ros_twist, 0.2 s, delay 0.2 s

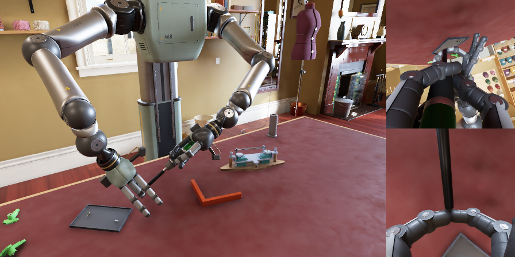R 474 -356 800, 0 50 -87, 100 0 0, 0, tips 0 -8 128, 23 96 135, 0 5 130, -23 92 137. L 485 -232 879, 0 -89 -45, 91 -19 36, 22, tips 0 10 145, 23 5 140, 0 -30 149, -23 2 142. Base. Camera 1122 -569 1256, -79 50 -35, 54 84 -2

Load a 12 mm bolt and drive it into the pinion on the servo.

right_twist: {linear: {x: 0.000, y: 0.000, z: 0.000}, angular: {x: 0.00, y: 0.00, z: 0.00}}
right_gripper: {position: 0.000}
right_thumb: {thumb_x: 0.000, thumb_y: 0.000, thumb_z: 0.000}
right_index: {index_x: 0.000, index_y: 0.000, index_z: 0.000}
right_middle: {middle_x: 0.000, middle_y: 0.000, middle_z: 0.000}
right_ring: {ring_x: 0.000, ring_y: 0.000, ring_z: 0.000}
left_twist: {linear: {x: 0.000, y: 0.004, z: -0.005}, angular: {x: 0.00, y: 0.54, z: 0.31}}
left_gripper: {position: 0.007}
left_thumb: {thumb_x: 0.000, thumb_y: 0.000, thumb_z: 0.000}
left_index: {index_x: 0.000, index_y: 0.000, index_z: 0.000}
left_middle: {middle_x: 0.000, middle_y: 0.000, middle_z: 0.000}
left_ring: {ring_x: 0.000, ring_y: 0.000, ring_z: 0.000}
cmd_vel: {linear: {x: 0.000, y: 0.000}, angular: {z: 0.00}}
